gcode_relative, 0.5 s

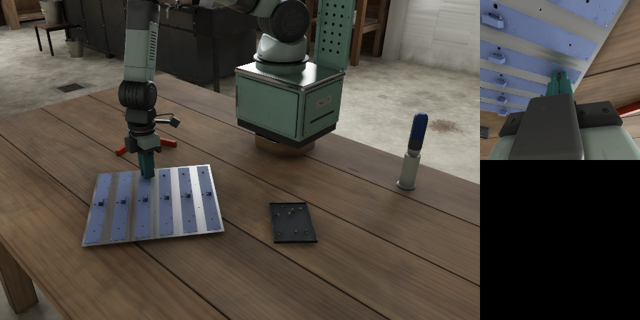R 439 -121 23, 0 0 -100, -11 -99 0, 6. Camera 975 748 609, -63 -61 -48, -70 72 0

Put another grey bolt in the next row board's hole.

G91 G1 X0.0 Y0.0 Z0.0 A0.0 B0.0 C0.0 S18.1
